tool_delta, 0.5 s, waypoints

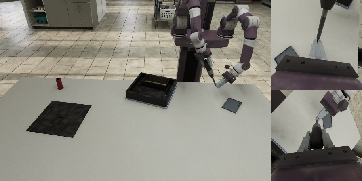R 503 628 1222, 48 87 -12, 70 -46 -55, 35. L 602 781 1202, -70 71 -12, -2 15 99, 2. Base. Camera 877, 0 56 83, 100 0 0

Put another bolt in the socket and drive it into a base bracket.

R500500499499500486490 L500500500500500500498 B500500500
